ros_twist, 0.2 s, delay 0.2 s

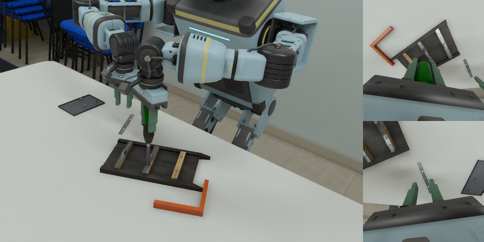R 455 -124 862, -1 0 -100, 36 -93 0, 30. L 574 102 924, 0 0 -100, -32 -95 0, 31. Base. Camera 1243 707 1461, -70 -51 -50, -63 77 8

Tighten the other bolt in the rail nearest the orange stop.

right_twist: {linear: {x: 0.000, y: 0.000, z: 0.000}, angular: {x: 0.00, y: 0.00, z: 0.00}}
right_gripper: {position: 0.030}
left_twist: {linear: {x: 0.000, y: 0.000, z: 0.000}, angular: {x: 0.00, y: 0.00, z: 0.00}}
left_gripper: {position: 0.000}
cmd_vel: {linear: {x: 0.000, y: 0.000}, angular: {z: 0.00}}
